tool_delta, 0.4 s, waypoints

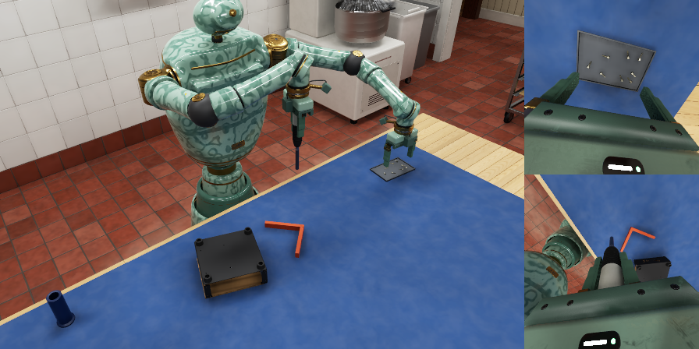R 77 679 1165, -1 100 0, 37 0 -93, 30. L 474 945 1377, 0 100 0, 87 0 49, 110. Base. Camera 1008, -3 59 81, 100 5 0

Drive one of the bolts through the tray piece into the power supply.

R542489496500502500470 L500500500
